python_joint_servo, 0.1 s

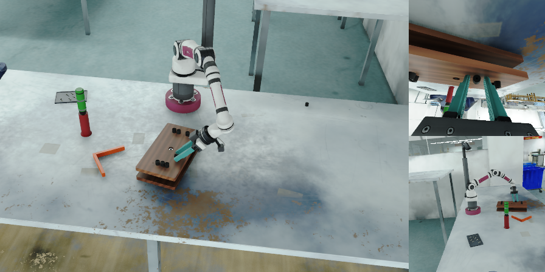R joints -25 64 63 -69 95 104, 476 49 80, 0 -71 -71, 100 0 0, 30. Camera 1758 244 1191, -79 -6 -62, -11 99 4
arm.servo_j([-0.434, 1.115, 1.099, -1.206, 1.659, 1.816])
arm.gripper.move(0.030)

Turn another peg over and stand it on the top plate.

arm.servo_j([-0.431, 1.110, 1.103, -1.197, 1.651, 1.815])
